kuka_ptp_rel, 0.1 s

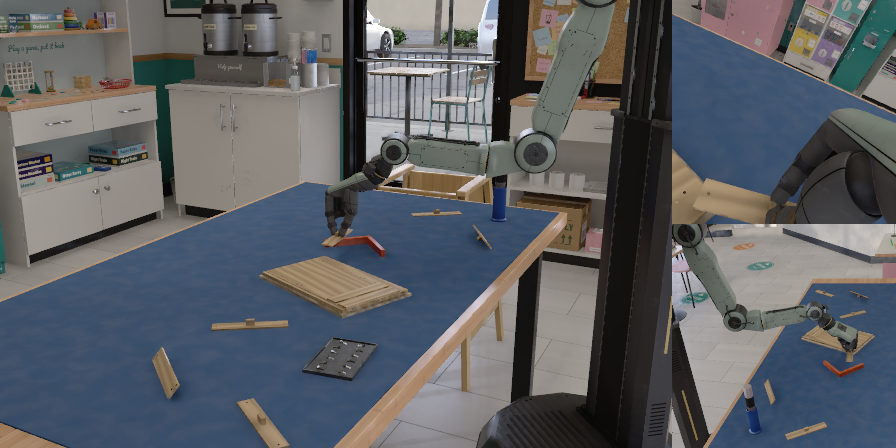R joints 24 10 85 -4 -54 27, 638 -224 70, 19 14 -97, 70 -71 3, 0, tips 19 43 149, 22 65 150, 8 54 76, -14 52 67. Torso joints 730. Base. Camera 1036 1624 637, -20 -94 -28, -98 21 -1

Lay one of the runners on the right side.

PTP_REL {A1 -3.23, A2 1.88, A3 -2.42, A4 -4.94, A5 -0.96, A6 8.34}
